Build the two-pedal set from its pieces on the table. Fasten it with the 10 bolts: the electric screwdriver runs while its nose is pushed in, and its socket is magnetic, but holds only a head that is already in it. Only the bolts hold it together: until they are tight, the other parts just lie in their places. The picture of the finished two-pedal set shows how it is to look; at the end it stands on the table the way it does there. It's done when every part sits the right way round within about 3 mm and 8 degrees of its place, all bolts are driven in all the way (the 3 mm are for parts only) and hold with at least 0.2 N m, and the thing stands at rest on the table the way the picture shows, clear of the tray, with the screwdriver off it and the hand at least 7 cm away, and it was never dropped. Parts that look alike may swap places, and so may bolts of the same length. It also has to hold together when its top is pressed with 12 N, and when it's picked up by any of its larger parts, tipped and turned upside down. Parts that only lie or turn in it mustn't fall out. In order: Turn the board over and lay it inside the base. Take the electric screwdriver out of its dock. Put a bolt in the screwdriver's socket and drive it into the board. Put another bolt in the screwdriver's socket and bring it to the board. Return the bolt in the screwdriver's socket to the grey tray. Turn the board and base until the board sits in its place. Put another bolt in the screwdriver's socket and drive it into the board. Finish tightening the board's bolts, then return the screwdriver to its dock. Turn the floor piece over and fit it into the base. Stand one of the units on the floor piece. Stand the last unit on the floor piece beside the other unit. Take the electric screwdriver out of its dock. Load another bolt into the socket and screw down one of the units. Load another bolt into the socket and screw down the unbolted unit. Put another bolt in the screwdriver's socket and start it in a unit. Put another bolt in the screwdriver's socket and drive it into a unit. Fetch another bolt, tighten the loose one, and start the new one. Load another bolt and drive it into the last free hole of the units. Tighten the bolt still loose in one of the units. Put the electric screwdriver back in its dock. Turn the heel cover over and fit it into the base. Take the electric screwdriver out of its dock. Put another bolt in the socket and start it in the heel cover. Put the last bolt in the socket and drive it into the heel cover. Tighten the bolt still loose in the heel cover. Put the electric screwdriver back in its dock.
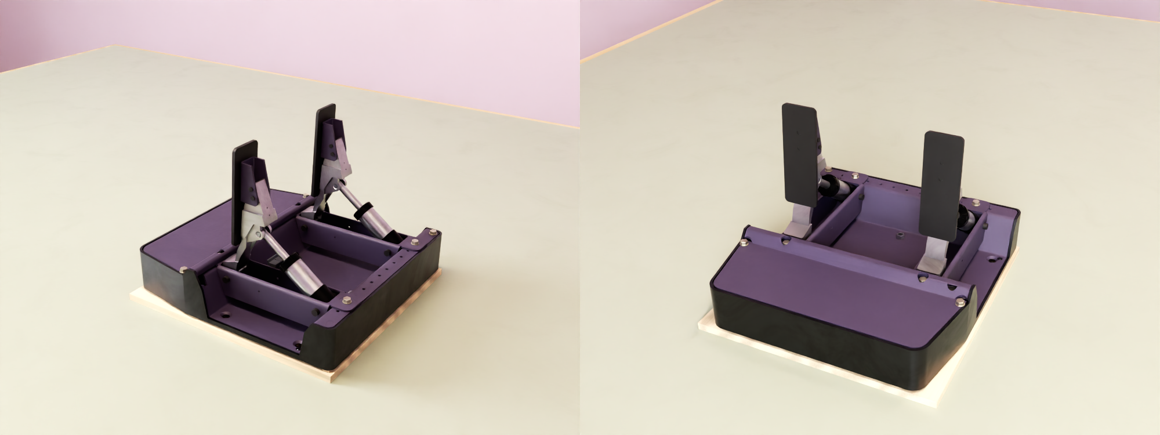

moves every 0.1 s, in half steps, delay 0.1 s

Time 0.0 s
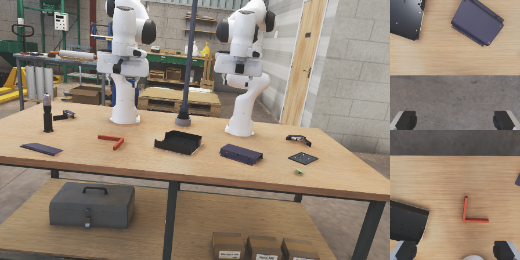C517 R428554541500600500400500500080e404473655 L544544560500600500600500500080e575469674

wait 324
L500500500500500500472
L506506500500496500500
L516512499500490500500
L532524495500482500500
L549536494500472500500
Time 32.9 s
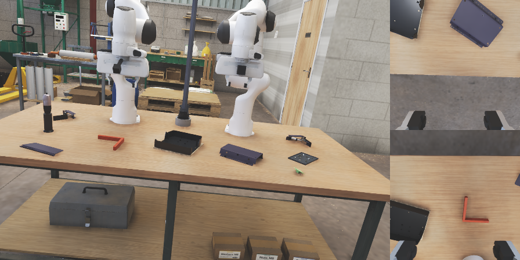C517 R428554541500600500400500500080e404473655 L546545559500600500600500505054e575469674

L564548495500464500500
L574554493500458500500
L578558492500456500500
L580558491500456500500
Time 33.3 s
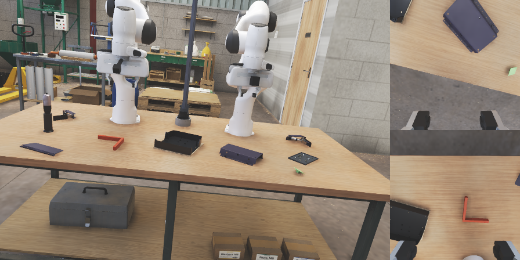C517 R428554541500600500400500500080e404473655 L560556558500600500595500532052e576469672

L580556493500456500500
L580556493500456500500
L580558493497456499500
L575558491497456499500
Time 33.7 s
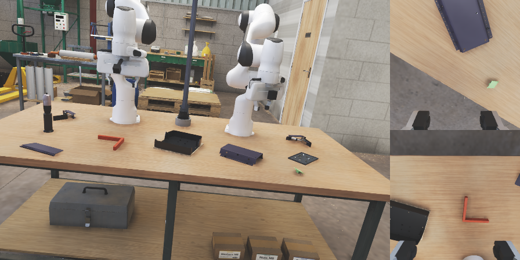C517 R428554541500600500400500500080e404473655 L578568556500600500579500562052e578470667

L575560491500456500500
L577560490500456500500
L580558491499456498500
L580554491499456498500
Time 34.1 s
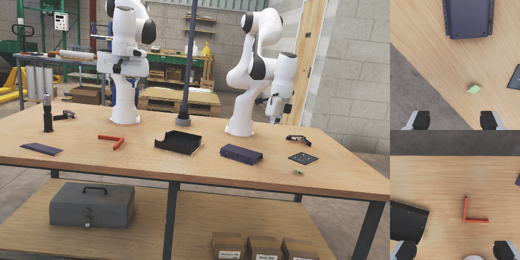C517 R428554541500600500400500500080e404473655 L594581555500600500554500584052e581472659

L580554491500458500500
L580558493500458500500
L582560493499456498500
L580556491497456499500
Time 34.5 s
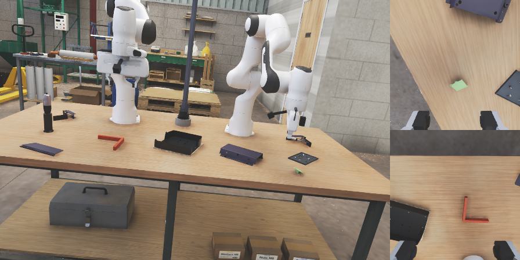C517 R428554541500600500400500500080e404473655 L611593553500600501524499597052e585476649

L573550491497460499500
L562544491500466500500
L545534495500474500500
L529522498499484498500
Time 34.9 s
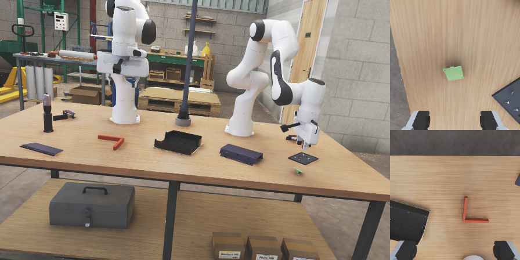C517 R428554541500600500400500500080e404473655 L626604551500600500495500600052e589482639

L512510498499494498500
hold
L500500500500500500500
hold
L500500500
hold
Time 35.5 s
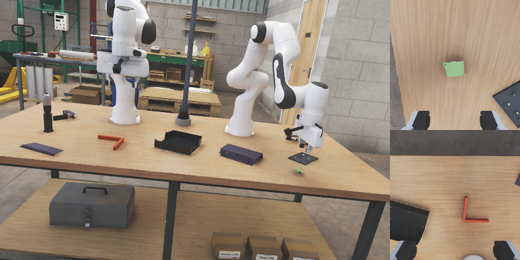C517 R428554541500600500400500500080e404473655 L629606551500600500490500599052e590483637

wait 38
L500506500
L500512500500498500500
L498526501500494500500
L497540499500492500500
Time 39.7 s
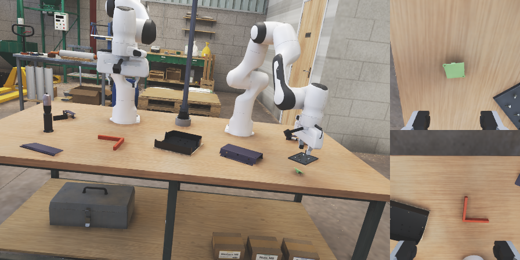C517 R428554541500600500400500500080e404473655 L629607551500600500489500599052e590484636

L497554499499492498500
L498562501499490498500
L498562501499490498500
L498558501500492500500
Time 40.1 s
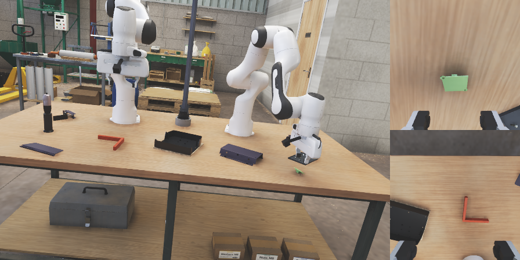C517 R428554541500600500400500500080e404473655 L628619551501600500482500598052e591489630

L497550499498494501500
L499542498
L499530498
L502520499
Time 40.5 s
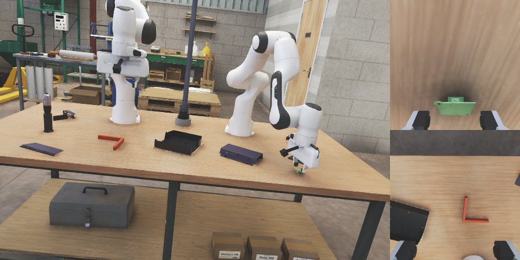C517 R428554541500600500400500500080e404473655 L628629551501600500478500598052e592495624

L503514501
L501510502
hold
L499504503
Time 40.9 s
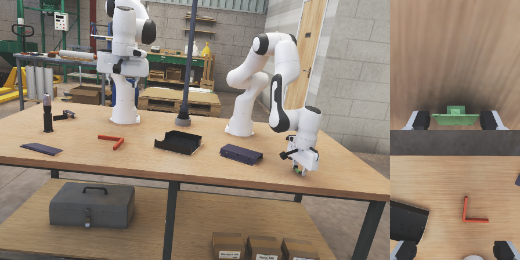C517 R428554541500600500400500500080e404473655 L628632551501600499478501598052e593497622

hold
L501502502
L502500499
hold
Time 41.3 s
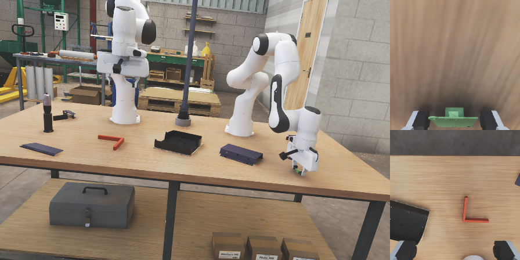C517 R428554541500600500400500500080e404473655 L628632551501600499478501598052e593497622

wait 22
L500500500500500500460
L500500500500500500460
L500500500500500500460
L500500500500500500460
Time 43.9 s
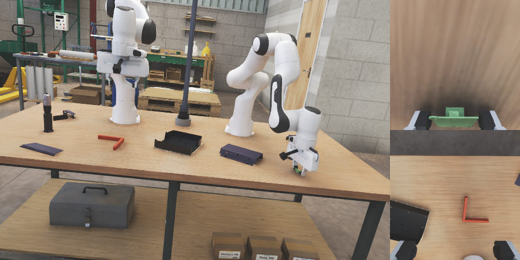C517 R428554541500600500400500500080e404473655 L628633551501600499478501598041e593497622

L500500500500500500463
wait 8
L500498500
L498494501
L499484503
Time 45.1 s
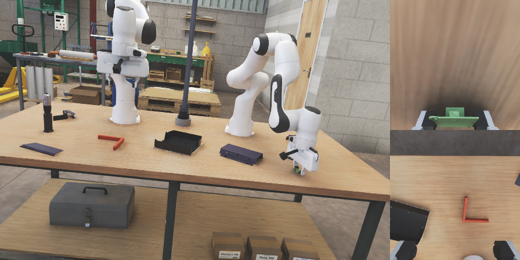C517 R428554541500600500400500500080e404473655 L628632551501600499478501598037e593497622

L501476502
L502468499
L500468500
L500474500
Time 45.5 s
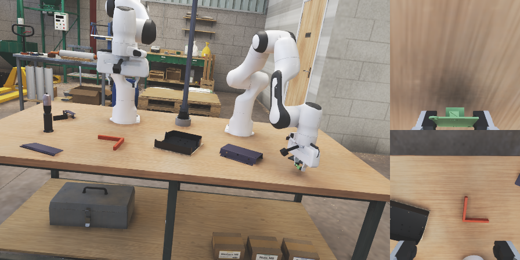C517 R428554541500600500400500500080e404473655 L628627552501600499478501598037e592494624

L498484501502500499500
L498492501
hold
hold
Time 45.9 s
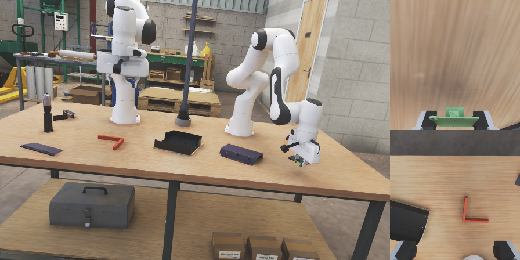C517 R428554541500600500400500500080e404473655 L628624552501600500478500598037e591492626

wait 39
R500500500500500500480
R503502501501500497500 L494498500
R506504504500502494500 L486496503499498504500
R514508510502504487500 L470492506501498508500
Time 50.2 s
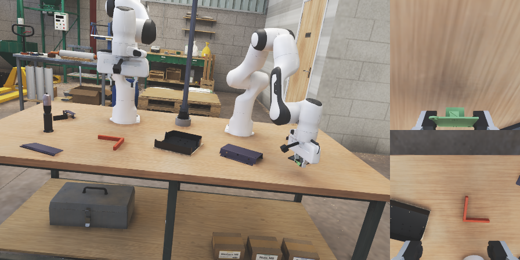C517 R429554541501600500400501500061e404473655 L627624552501600500478500598037e591492626

R523510517502506480500 L453488510503498514500
R529516524504508475500 L432480511502498518500
R535518528505510471500 L424476514503496522500
R535518528505510466500 L419476516504496524500
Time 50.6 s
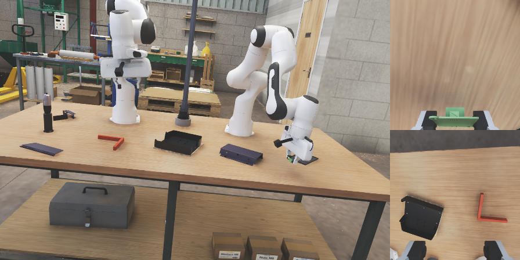C517 R433556545514599502401514504060e403473657 L618621554492600501477497597037e590489630

R536518530505510466500 L417476516504498524500
R534520531507510466500 L416474514504498524500
R536518530508508468500 L416472514504496524500
R533518529508508468500 L419472516504496524500
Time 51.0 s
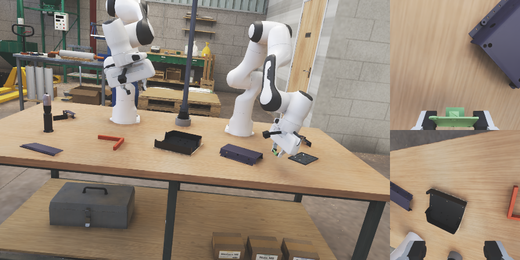C517 R442561552540591504409539514060e403472660 L598615557473596503475490596037e588484635

R537518527510508467500 L419474516504498524500
R536520525510510467500 L417474516507498525500
R537520527510508467500 L416474514507498525500
R538518529510506467500 L418472514504496524500
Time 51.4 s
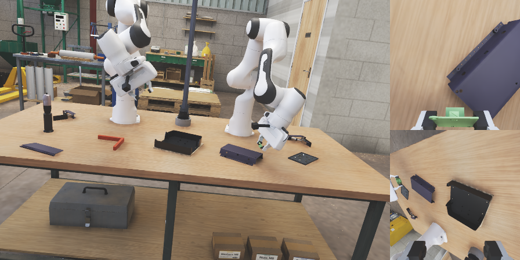C517 R449565558561579507422559523060e403472661 L580610560457590505475483595037e586481640

R537518527512506466500 L418470514504496524500
R537520527512506468500 L417470516504498524500
R538520529512506468500 L417472518507498525500
R538518529512506468500 L417472518507498525500
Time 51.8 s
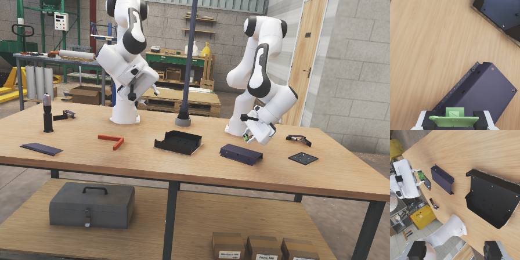C517 R456569563577563509437572530060e403472659 L565604563444583506476477594037e583478643

R535516528512506468500 L419472518506498523500
R533514529514504468500 L419472516504498524500
R533516529514504468500 L418472514504498524500
R530516526512504468500 L417474516506498523500
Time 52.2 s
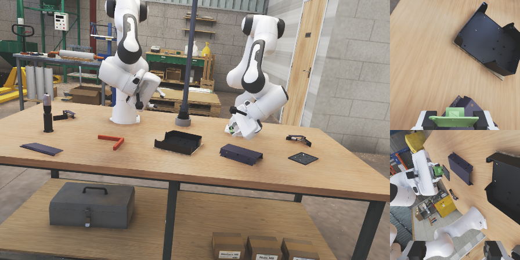C517 R465573570591540511459582541060e403473655 L545598567429570508480468593037e581477646

R528514524510504473500 L417476516506498523500
R519510519507502478500 L418476514506498523500
R513508514506500485500 L420474513507498525500
R506506506504500492500 L421474515507498525500
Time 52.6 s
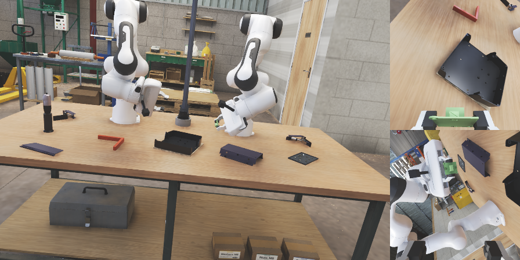C517 R470575575597522510476585548060e404476650 L527592570419557510484461591037e578477647

L419474516506498523500
R500500500 L416474514506498523500
L417474516506498523500
L421476515506498523500
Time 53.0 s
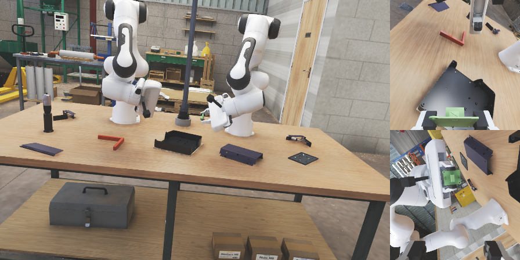C517 R471576576597520511478585549060e404476648 L510587573410542511490455589037e576477646

L422474514506498523500
L426474513506498523500
L432478513505498520500
L448484510503498516500
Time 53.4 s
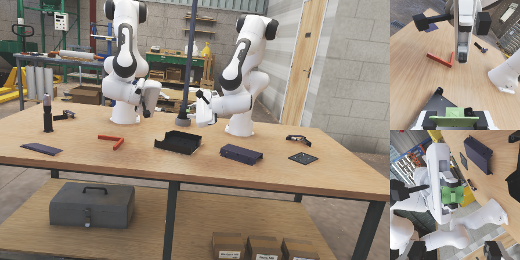C517 R471576576597520511478585549060e404476648 L493581576404526512497450587037e573478644

L467488507501500510500
L484494503502500506500
hold
L500500500
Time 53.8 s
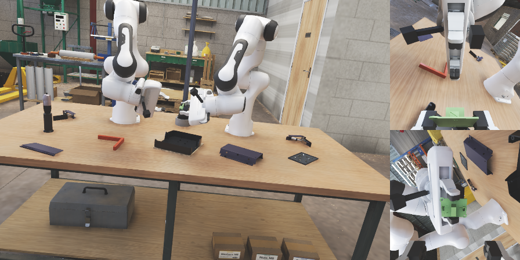C517 R471576576597520511478585549060e404476648 L487579578403520512500448586037e572479642

hold
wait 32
R506500500502500499500
R515502501
R531504504501500502500
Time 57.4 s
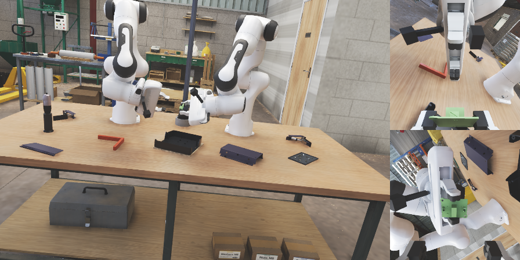C517 R472576575598519511478584549060e404476648 L487579578403520512500448586037e572479642

R544506504501500504500
R551508506
R549510506503502501500
R544508506503502501500
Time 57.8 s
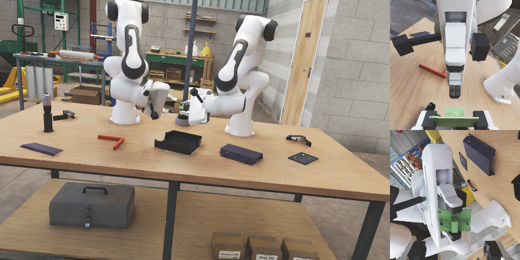C517 R481577577597521511476583550060e407477647 L487579578403520512500448586037e572479642

R535508503
R528506503
R523504505
R515502501
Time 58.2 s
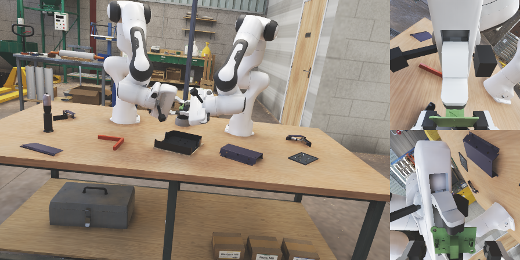C517 R488579577597521511476583551060e409478645 L487579578403520512500448586037e572479642

R508502499
R504502499
hold
hold
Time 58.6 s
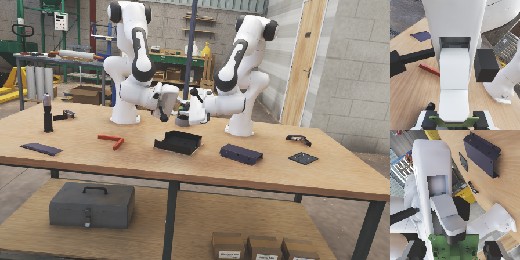C517 R490579577597521511476583551060e410479645 L487579578403520512500448586037e572479642

R500500500500500500460
R500500500500500500460
R500498500500500500460
hold
R500500500500500500460
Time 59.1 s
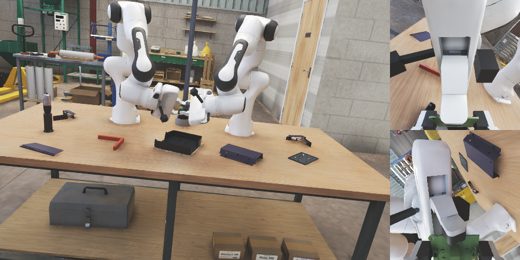C517 R490579577597521511476583551044e410479645 L487579578403520512500448586037e572479642

R500500500500500500490
R500500500500500500490
R500500500500500500490
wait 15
L500500500500500500515
hold
hold
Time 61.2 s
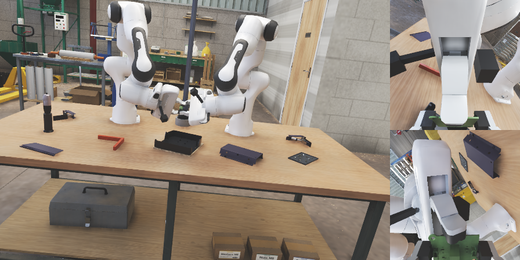C517 R490579577597521511476583551044e410479645 L487579578403520512500448586046e572479642

hold
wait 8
L506500500
L515498499
L527494497
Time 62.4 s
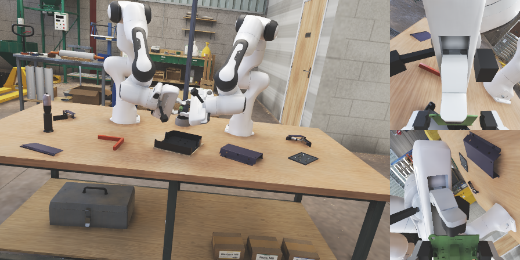C517 R490579577597521511476583551044e410479645 L488579578403520512500448586052e572479642

L541492496
L553490494
L556488491
L548490492
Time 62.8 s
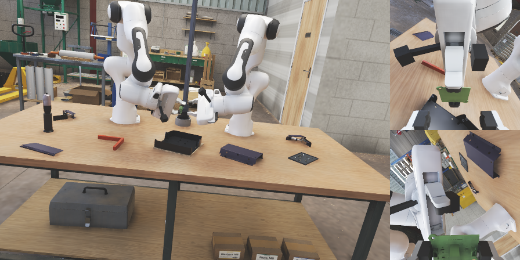C517 R490579577597521511476583551044e410479645 L496578577403520512500448586052e574478645

L534494494
L520496497
hold
hold
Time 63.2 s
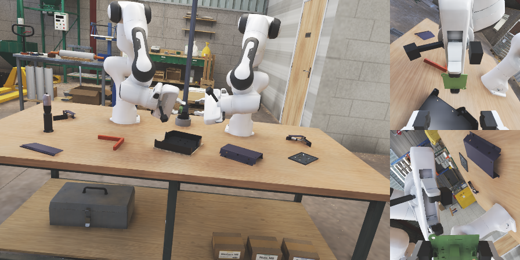C517 R490579577597521511476583551044e410479645 L504576576403520512500448586052e576477647

hold
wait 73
R501500502496500501500 L504500499497500499500
R501502502492498503500 L508502499492502496500
R501504504487496505500 L515502499485504494500
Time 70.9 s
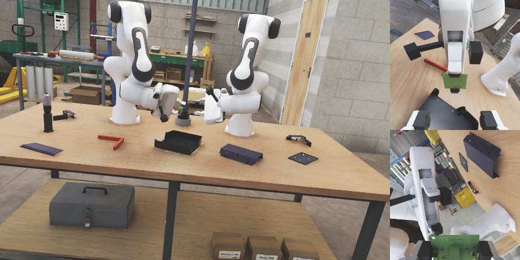C517 R490579578597522511476583550044e410478645 L504576576403520512500449586052e576477647

R500506506479494507500 L522504501478504493500
R501506510474494509500 L527506499473506488500
R501510510470492511500 L531506498471508485500
R502512512470490511500 L534506499469510485500
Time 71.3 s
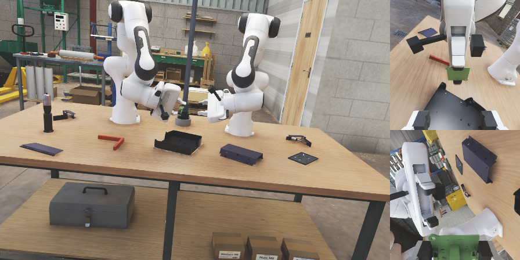C517 R490580579596527511471588536044e410478647 L508577576405528511500462593052e576475650

R502512512470490511500 L532506500469512485500
R502510512470490511500 L532508500469512485500
R502510512470488511500 L532506500469514485500
R501510510470488511500 L534508499471514485500
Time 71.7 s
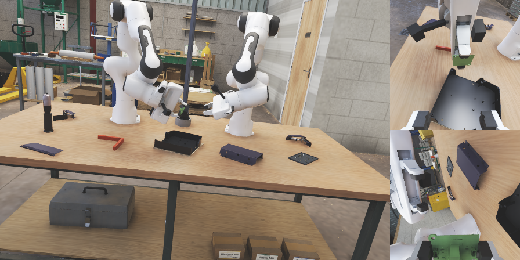C517 R491583581592537511462592512044e411477650 L515578575409540511505485599052e576474654

R501512510470488511500 L533506497471514485500
R501512510470486511500 L533508497471514485500
R501514510470486511500 L533506497471516485500
R501512510472486510500 L534506499473518484500
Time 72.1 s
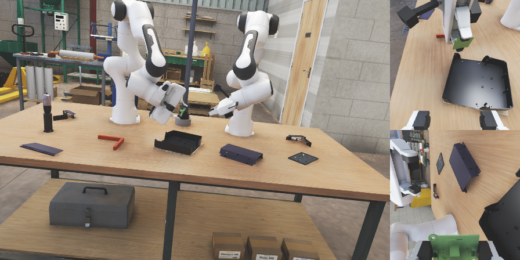C517 R491585584588546510455589487044e412476652 L522580575415552510515506599052e576472658

R502512512472484510500 L533506497473518484500
R502510512472482512500 L533506497473520484500
R502510512472482512500 L534508499475520483500
R502508512472484512500 L534508499475520483500
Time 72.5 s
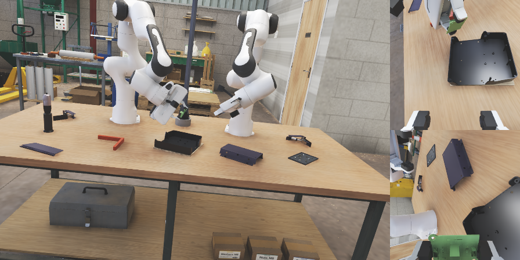C517 R491588586583554510452580463044e413475654 L530581574424564509531523592052e576471661

R502510512474482509500 L534506499476520485500
R501512510474480511500 L535504498478522484500
R501514510474480511500 L535506498478522484500
R502510512474480511500 L533506497477524483500
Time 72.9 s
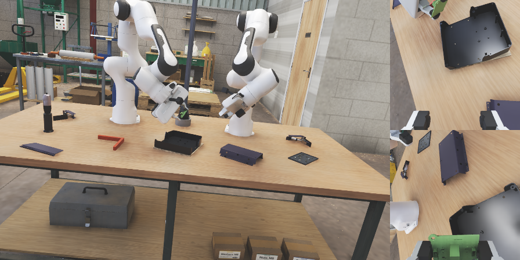C517 R491590588578562509454566441044e414475655 L537582574433574509548534581052e575471663

R502510512476480510500 L533506497479524482500
R501512510476480510500 L533506497480524484500
R501512510476478510500 L535506498482524485500
R501510510476476510500 L533506497481526483500
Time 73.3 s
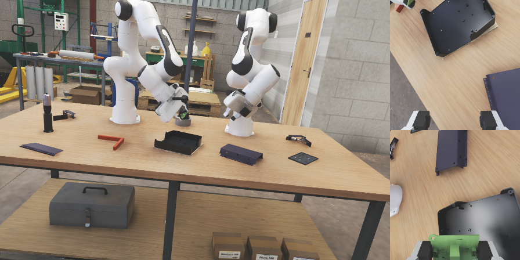C517 R492592590571570508460550423044e415475656 L544584574444582507566540564052e575470665

R500510511477476512500 L533506497481526483500
R500510513479478512500 L531506498483526483500
R502510512479476512500 L531506498484528484500
R502512512479476512500 L531506498486528484500
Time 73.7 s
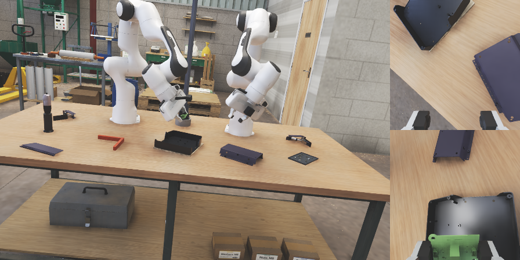C517 R492594593564577507472532410044e416475657 L552585573455589506581538544052e575470667

R500512511481476511500 L534508499485528482500
R500512511481474511500 L534506499485528482500
R500512511481472511500 L534506499488528483500
R501512510481474513500 L535504498490528482500
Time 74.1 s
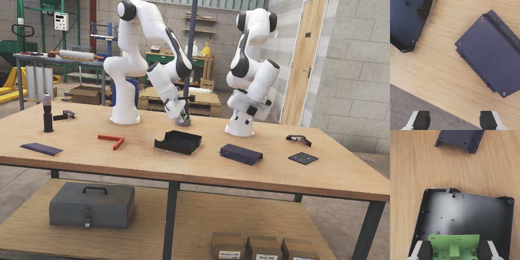C517 R492597595556583507488516402044e418475658 L559586573468595504593531521052e575470668

R501510510483474512500 L535506498492530482500
R501510510482472510500 L535506498492530482500
R500512511482472510500 L535506498492530484500
R500512513485472512500 L535504498492530484500
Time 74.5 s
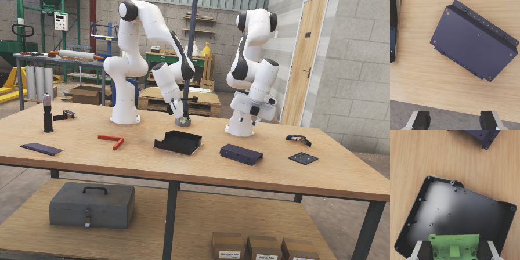C517 R492599597548588506508502400044e419475658 L566588573481598503598519498052e576470668

R502512512485472512500 L535504496493530481500
R501510510485472512500 L531504498494528483500
R500510511488472513500 L527504497497524486500
R499510509488470513500 L521504499498518488500
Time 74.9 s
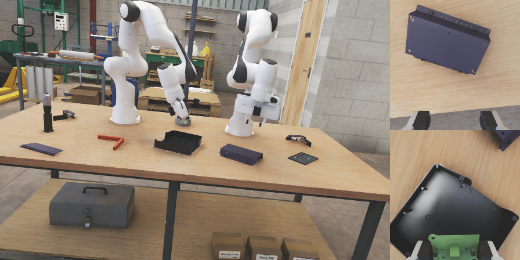C517 R492602600539592505530492405044e420475658 L573589572494600501597506475052e576470668

R501512508487470511500 L513504500497512492500
R501512510487470511500 L506502500
R500512511489470512500
R500512511491470511500
